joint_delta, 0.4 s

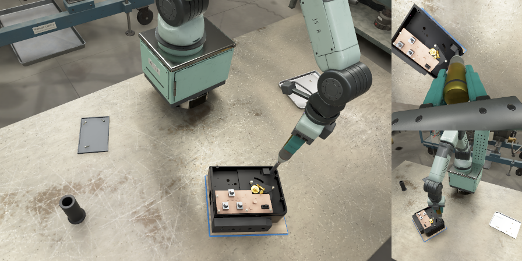R joints -11 37 -10 97 7 53 -22, 485 -2 236, -9 -2 -100, -35 94 1, 33. Camera 662 -489 829, -46 40 -80, 57 82 8

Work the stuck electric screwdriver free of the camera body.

R511524505460506536495468
